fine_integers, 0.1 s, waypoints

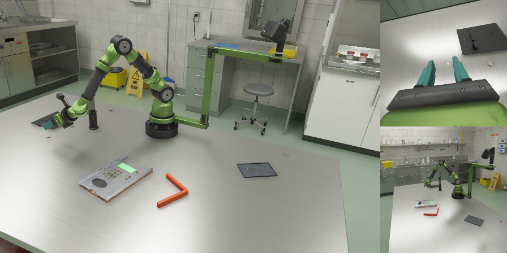R 329 -398 84, 2 -84 -54, -100 -3 0, 44. Camera 1200 601 703, -84 -31 -44, -38 92 7
32940,-39773,8394,16418,-15961,8907,4373

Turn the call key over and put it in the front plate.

31998,-43047,4822,15980,-15343,9634,4373
